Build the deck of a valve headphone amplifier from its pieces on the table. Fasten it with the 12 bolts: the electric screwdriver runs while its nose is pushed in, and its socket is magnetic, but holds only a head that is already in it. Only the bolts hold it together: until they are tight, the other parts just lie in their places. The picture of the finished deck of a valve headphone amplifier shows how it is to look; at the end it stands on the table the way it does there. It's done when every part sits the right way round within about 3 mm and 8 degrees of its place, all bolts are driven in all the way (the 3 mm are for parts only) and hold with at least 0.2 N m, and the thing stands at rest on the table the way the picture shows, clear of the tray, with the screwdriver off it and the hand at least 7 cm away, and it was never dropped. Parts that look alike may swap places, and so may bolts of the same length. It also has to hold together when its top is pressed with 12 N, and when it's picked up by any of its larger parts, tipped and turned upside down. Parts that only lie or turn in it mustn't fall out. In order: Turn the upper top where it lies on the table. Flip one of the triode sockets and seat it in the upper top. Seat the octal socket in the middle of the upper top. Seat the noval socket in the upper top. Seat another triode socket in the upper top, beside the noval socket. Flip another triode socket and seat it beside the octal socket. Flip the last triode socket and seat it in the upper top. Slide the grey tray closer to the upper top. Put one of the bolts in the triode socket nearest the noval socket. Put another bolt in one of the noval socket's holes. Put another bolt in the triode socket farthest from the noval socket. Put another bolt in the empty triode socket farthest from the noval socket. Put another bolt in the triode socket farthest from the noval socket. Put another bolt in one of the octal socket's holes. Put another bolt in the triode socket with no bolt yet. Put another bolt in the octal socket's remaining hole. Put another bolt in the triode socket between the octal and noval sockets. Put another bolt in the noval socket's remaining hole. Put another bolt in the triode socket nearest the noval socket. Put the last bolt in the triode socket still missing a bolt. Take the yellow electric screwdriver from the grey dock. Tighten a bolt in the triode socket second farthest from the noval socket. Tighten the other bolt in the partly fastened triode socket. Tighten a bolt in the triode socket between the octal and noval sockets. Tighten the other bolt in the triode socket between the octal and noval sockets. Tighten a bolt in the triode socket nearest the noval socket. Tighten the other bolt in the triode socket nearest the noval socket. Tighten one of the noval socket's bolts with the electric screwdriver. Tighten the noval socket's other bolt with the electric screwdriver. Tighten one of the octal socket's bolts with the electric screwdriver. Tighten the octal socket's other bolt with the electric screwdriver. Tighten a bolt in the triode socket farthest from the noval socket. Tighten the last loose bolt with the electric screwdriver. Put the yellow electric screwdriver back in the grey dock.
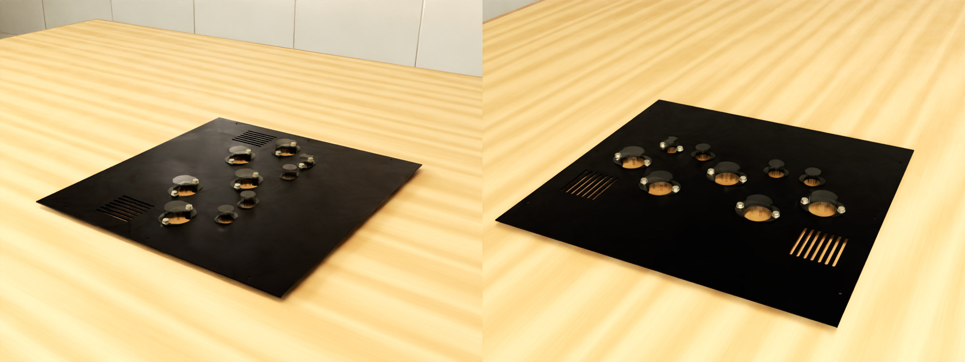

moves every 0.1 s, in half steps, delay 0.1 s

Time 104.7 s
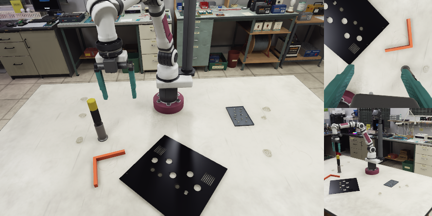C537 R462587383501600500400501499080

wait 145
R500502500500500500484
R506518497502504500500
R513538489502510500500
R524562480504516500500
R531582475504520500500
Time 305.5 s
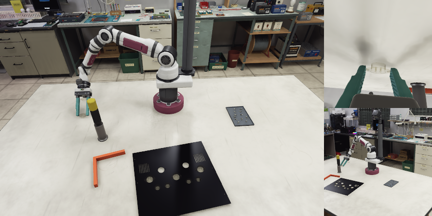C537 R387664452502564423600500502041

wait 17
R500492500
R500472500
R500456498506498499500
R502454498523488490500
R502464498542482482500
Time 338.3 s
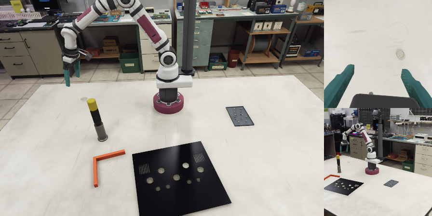C537 R381623473475597506524500597080

R480570586496534484500
R481574575495528487500
R485574555497520492500
R491572535498514496500
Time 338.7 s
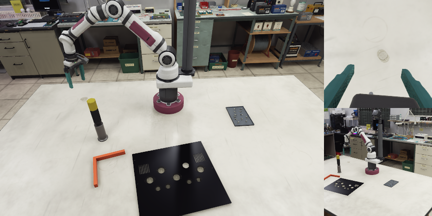C537 R377637489488599506544500590080

R496566518
R499560508500504500500
R500540502
R500518500
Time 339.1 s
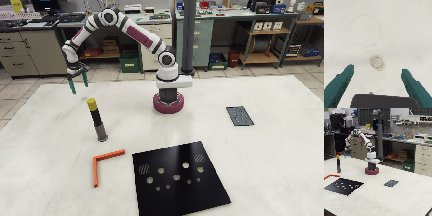C537 R377650492490599506549500587080

hold
hold
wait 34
R500500500500500500474
R500500500504506500500
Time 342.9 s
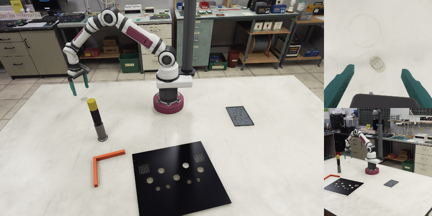C537 R377651492490599506549500587080

R500500496508516501500
R501502492516528504500
R503504492522538504500
R503504490525544508500
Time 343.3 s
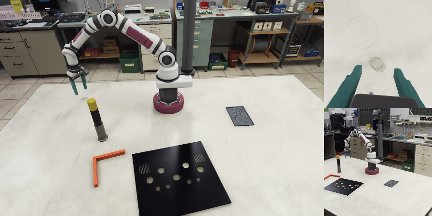C537 R377651491490599512558496582054

R503504490527544513500
R503506492526544519500
R505508492526542523500
R503510492524540526500
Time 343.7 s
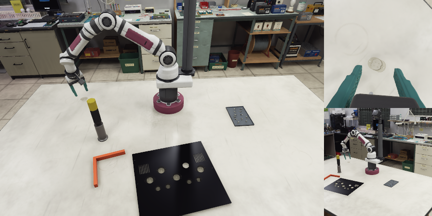C537 R377652490489594533580489558054

R503514494521536528500
R500522500516528526500
R500534504510516517500
R499530506505508509500
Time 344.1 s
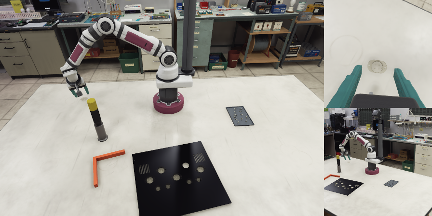C537 R378656489483585550594497535054

hold
R500502500
hold
hold
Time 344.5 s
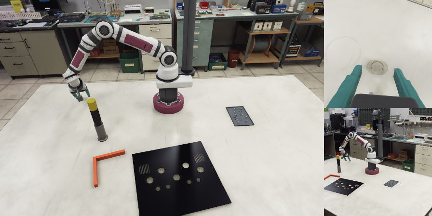C537 R378659489482583553595500532054

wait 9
R498506502
R497514508
R497518510
R497518512
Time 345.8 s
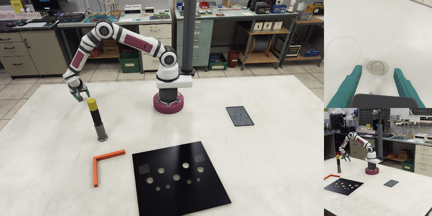C537 R378661490482583553595500532054

R497514510
R497512508
R498510504
R498506504
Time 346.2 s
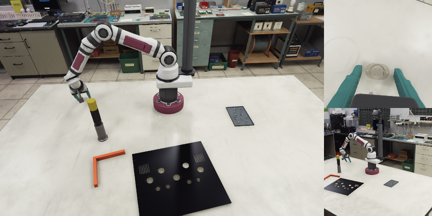C537 R377664492482583553595500532054

R498502502500500502500
hold
hold
R500500500500500500460
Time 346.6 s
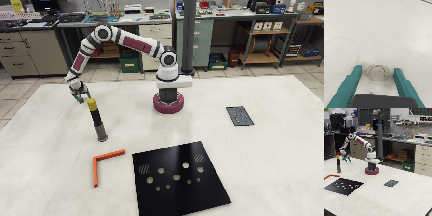C537 R377665492482583553595501532054

R500500500500500500460
R500500500500500500460
R500500500500500500460
hold
